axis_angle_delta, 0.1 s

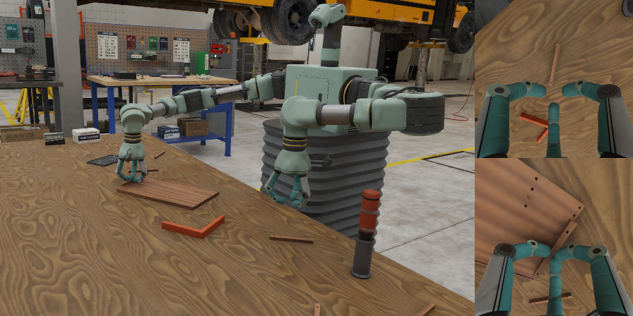R 617 -341 17, 2 -4 -100, 50 -87 4, 6, tips 0 -14 132, 6 7 131, -6 7 130. L 404 271 110, 0 0 -100, 0 100 0, 28, tips 0 22 133, 19 -11 132, -19 -11 133. Base. Camera 1080 1015 502, -54 -80 -27, -83 55 4

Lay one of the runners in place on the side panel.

right position: 0.0 0.1 -0.3; gripper: 0.0; thumb: 0.0 0.8 -0.5; index: -0.6 -0.6 -0.6; middle: 0.5 -0.6 -0.5
left position: 0.0 0.0 0.0; thumb: 0.0 0.0 -0.1; index: 0.0 0.0 0.0; middle: 0.0 0.0 -0.1
